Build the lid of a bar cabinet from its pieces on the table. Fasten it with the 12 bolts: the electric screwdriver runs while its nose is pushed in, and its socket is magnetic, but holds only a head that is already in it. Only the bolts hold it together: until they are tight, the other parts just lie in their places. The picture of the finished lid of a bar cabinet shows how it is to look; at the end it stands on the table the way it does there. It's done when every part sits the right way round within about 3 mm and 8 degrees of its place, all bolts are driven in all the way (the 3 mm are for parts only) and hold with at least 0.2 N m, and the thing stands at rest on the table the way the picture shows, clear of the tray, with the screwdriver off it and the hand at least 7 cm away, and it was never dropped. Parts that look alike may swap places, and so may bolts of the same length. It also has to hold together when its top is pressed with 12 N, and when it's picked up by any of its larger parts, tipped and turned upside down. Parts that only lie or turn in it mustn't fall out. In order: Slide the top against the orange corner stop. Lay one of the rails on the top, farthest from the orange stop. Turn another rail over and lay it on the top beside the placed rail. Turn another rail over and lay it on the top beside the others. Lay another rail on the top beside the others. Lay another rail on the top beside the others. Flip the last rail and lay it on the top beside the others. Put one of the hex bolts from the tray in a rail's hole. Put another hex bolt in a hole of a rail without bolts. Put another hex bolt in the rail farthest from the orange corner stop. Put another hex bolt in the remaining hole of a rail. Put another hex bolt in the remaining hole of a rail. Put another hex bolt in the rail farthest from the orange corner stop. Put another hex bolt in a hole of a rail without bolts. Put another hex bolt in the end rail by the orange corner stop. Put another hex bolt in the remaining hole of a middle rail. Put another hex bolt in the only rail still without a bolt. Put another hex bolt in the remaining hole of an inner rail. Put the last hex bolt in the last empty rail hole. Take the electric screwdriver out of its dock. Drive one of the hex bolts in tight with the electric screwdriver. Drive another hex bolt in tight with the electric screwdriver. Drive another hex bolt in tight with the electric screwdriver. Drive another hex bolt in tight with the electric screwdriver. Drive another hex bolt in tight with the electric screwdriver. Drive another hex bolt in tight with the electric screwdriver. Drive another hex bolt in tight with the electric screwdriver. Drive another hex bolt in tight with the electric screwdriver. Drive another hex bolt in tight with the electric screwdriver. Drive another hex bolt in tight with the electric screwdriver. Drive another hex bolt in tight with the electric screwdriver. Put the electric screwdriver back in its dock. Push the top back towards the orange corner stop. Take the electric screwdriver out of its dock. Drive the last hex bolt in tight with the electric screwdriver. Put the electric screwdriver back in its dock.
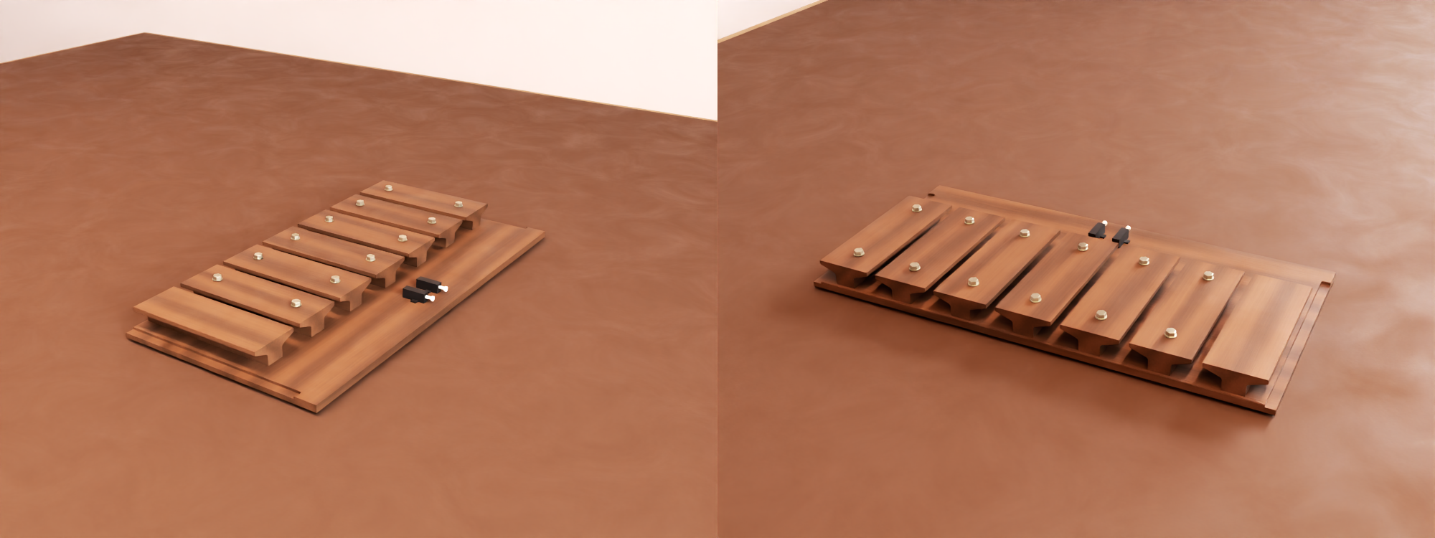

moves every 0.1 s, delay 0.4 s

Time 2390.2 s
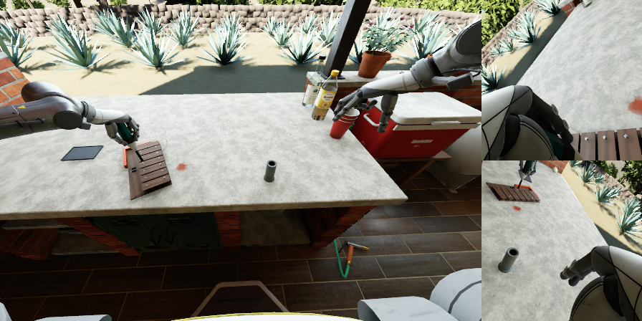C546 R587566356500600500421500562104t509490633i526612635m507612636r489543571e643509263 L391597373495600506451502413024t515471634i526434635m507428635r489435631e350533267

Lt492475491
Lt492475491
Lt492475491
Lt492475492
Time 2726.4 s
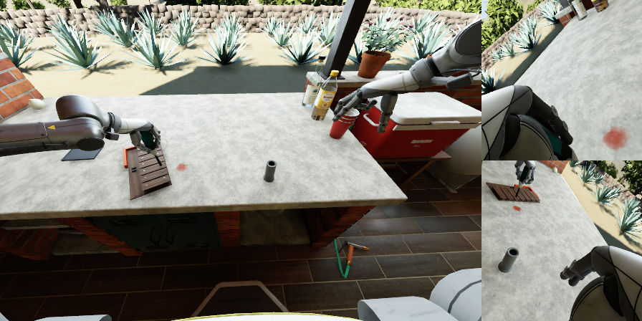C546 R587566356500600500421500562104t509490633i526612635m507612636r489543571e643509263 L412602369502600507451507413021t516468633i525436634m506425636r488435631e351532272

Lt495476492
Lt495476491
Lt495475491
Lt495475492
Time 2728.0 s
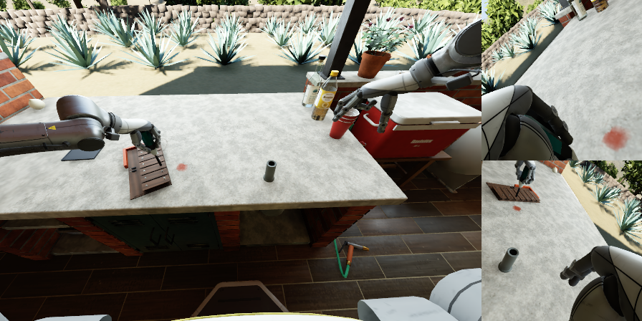C546 R587566356500600500421500562104t509490633i526612635m507612636r489543571e643509263 L412602369501600507451507413021t516468633i525436635m506425636r488435631e351532272

L498498495504500500500t495475491
L498499490508500500500t495475491
L498501483513500500500t494476491
L498503479517500499500t494476491
L499505478519500499500t494476491
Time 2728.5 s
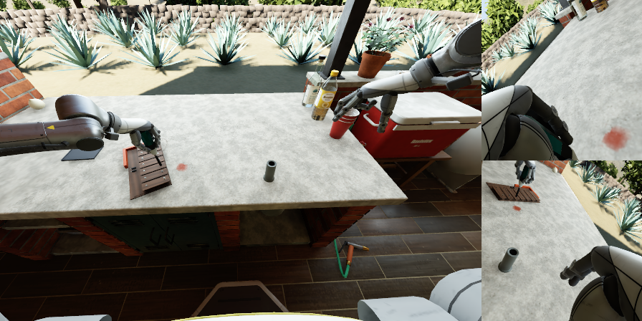C546 R587566356500600500421500562104t509490633i526612635m507612636r489543571e643509263 L412601368501600508451507413022t516468633i525436635m506425636r488435631e351531271

L500506479518500499500t494476491r501506498
L501506482514501499500t494476491m499518493
L501505487510501499500t494476491
L500501493t494476491
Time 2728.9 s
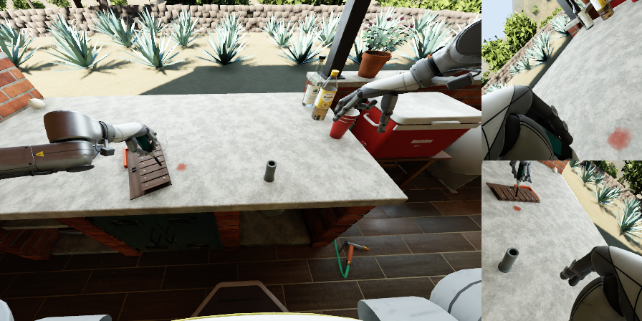C546 R587566356500600500421500561104t509490633i526612635m507612636r489543571e643509263 L412601364501598522451519415022t516468633i525435635m507425636r488435631e347535261

L500495499t494476491
L502486506494500500500t494475491
L504480508488500501500t494475491
L507480505487500501500t494475491
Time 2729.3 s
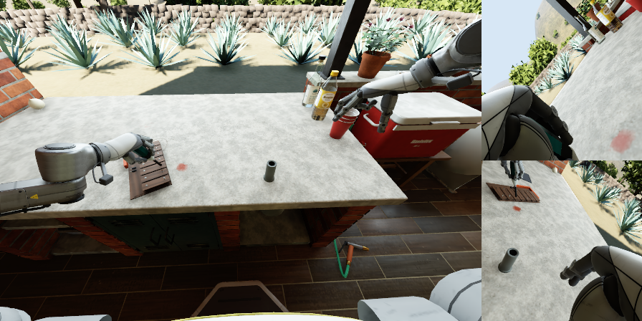C546 R587566356500600500421500561104t509490633i526612635m507612636r489543571e643509263 L412604357502589545452541422021t516468633i525436635m506425636r488435631e344544250

L509485502487500501500t494475491
L508490502486500500500t494475491e508481521
L508494503486500500500t494475491
L506496506486500501500t494476491
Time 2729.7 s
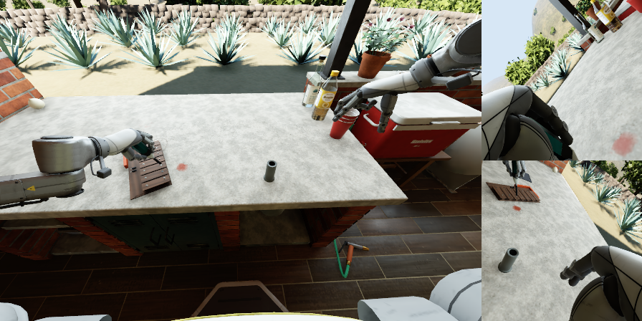C546 R587566356500600500421500562104t509490633i526612635m507612636r489543571e643509263 L412601359502591540452537420021t516468633i525436635m506425636r488435631e346538253

L505498507487500501500t494476491
L503498505t494476491
Lt494476491
L500497498500500500500t494476491
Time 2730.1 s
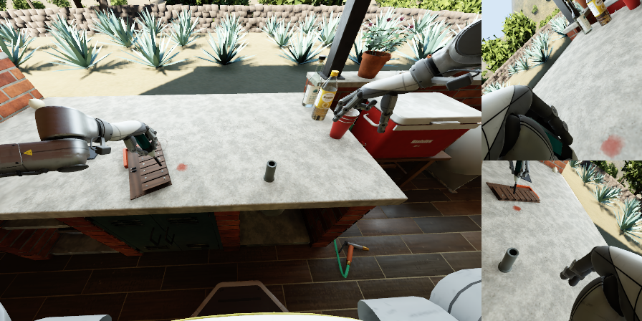C546 R587566356500600500421500562104t509490633i526612635m507612636r489543571e643510263 L416597360502598518451517414021t516468633i525436635m506425636r488435631e349530262

Lt494476491
Lt494476491
Lt494476491
Lt494476491
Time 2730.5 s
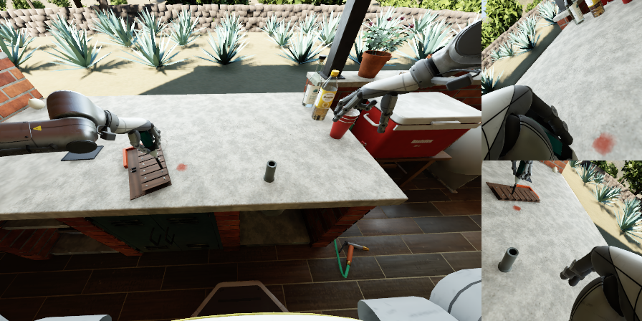C546 R587567356500600500421500562104t509490633i526612635m507612636r489543571e643509262 L417597361502600506451506413021t516468633i525436635m506425636r488435631e351528267

Lt494476491
Lt494476491
Lt494476491
Lt494476491
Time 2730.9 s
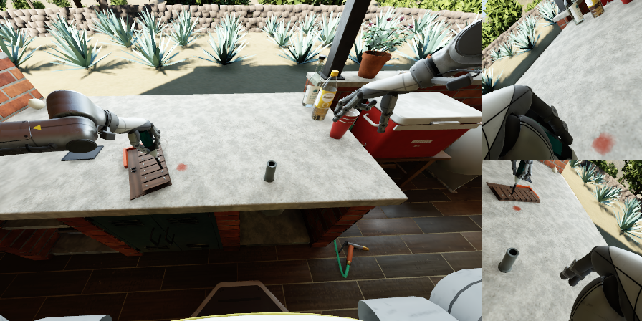C546 R587567356500600500421500561104t509490633i526612635m507612636r489543571e643509263 L417597361502600506451506413021t516468633i525436635m506425636r488435631e351528268

Lt493476491
Lt493476491
Lt493476491
Lt493476491
Lt493476491
Lt493476491
Lt493476491
Lt493476491
Lt493476491
Lt493476491
Lt493476491
Lt493476491
Lt493476491
Lt493476491
Lt493476491
Lt493476491
Lt493476491
Lt493476491
Lt493476491
Lt493476491
Lt493476491
Lt492476491
Lt492476491
Lt492476491
Lt492476491
Lt492476491
Lt492476491
Lt492476491r501506497
Lt492476491
Lt492476491
Lt492476491r501505498
Lt492476491
Lt492476491
Lt492476491
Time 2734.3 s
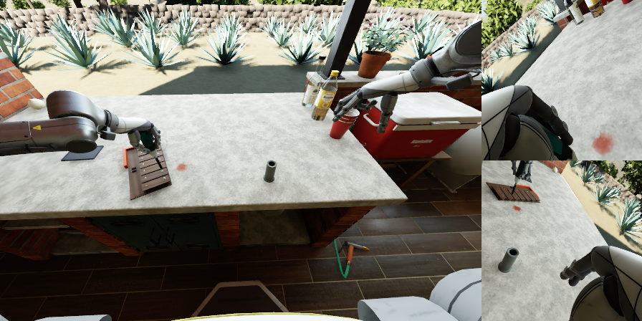C546 R587566356500600500421500562104t509490633i526612635m507612636r489543571e643510263 L417597361502600506451506413021t516468633i525436635m506425636r488435630e351528268

Lt492476491
Lt492476491
Lt492476491
Lt492476491
Lt492476491
Lt492476491
Lt492476491
Lt492476491
Lt492476491
Lt491476491
Lt491476491
Lt491476491
Lt491476491
Lt491476491
Lt491476491
Lt491476491
Lt491476491
Lt491476491
Lt491476491
Lt491476491
Lt491476491
Lt491476491
Lt491476491
Lt491476491
Lt491476491
Lt491476491
Lt491476491
Lt491476491
Lt491476491
Lt491476491
Lt491476491
Lt490476491
Lt490476491
Lt490476491
Lt490476491
Lt490476491
Lt490476491
Lt490476491
Lt490476491
Lt490476491
Lt490476491
Lt490476491
Lt490476491
Lt490476491
Lt490476491
Lt490476491m500517493
Lt490476491
Lt490476491
Lt490476491
Lt490476491
Lt490476491
Lt490476491
Lt490476491
Lt490476491
Lt490476491
Lt490476491
Lt490476491
Lt490476491
Lt490476491
Lt490476491
Lt490476491
Lt490476491
Lt490476491
Lt490476491
Lt490476491
Lt490476491
Lt490476491
Lt490476491r501504499
Lt490476491
Lt490476491
Lt490476491r501505498
Lt490476491
Lt490476491
Lt490476491
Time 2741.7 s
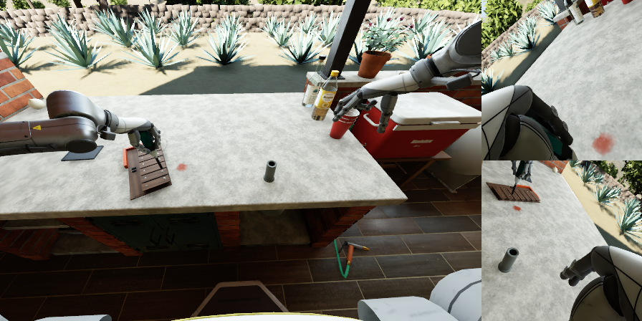C546 R587566356500600500421500562104t509490633i526612635m507612636r489543571e643510263 L417597361502600506451506413021t516468633i525436635m506425636r488435631e351528268

Lt490476491
Lt490476491
Lt490476491
Lt490476491
Lt490476491
Lt490476491
Lt490476491
Lt490476491
L501499497t490476491
L501500495500499500500t490476491
L501501495t490476491
L501501496t490476491
L500501496t490476491
Lt490476491
L500499497500500499500t490476491
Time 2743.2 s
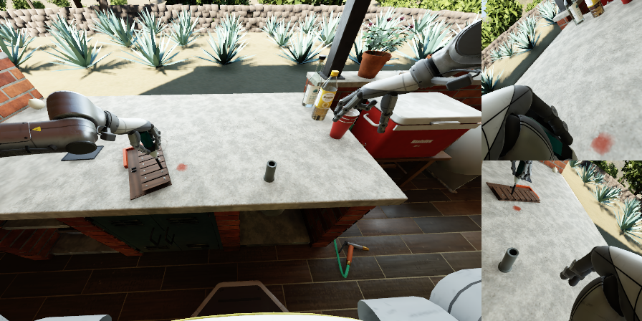C546 R587567356500600500421500561104t509490633i526612635m507612636r489543571e643510263 L417597361502600506452506413021t516468633i525436635m506425636r488435631e351528267

L501499497t490476491
L501499498500500500500t490476491
Lt490476491
Lt490476491
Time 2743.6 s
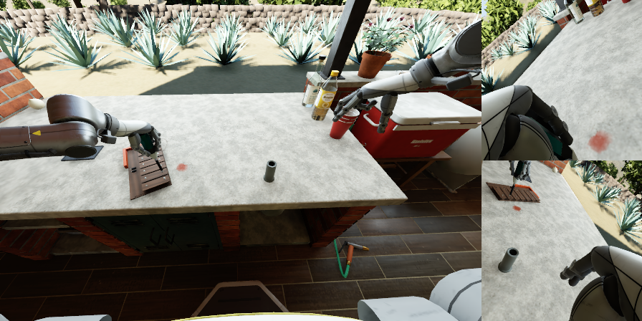C546 R587566356500600500421500562104t509490633i526612635m507612636r489543571e643510263 L418598359502600506452506413021t516468633i525436635m506425636r488435631e350529267

Lt490476491
Lt490476491
Lt490476491
Lt490476491
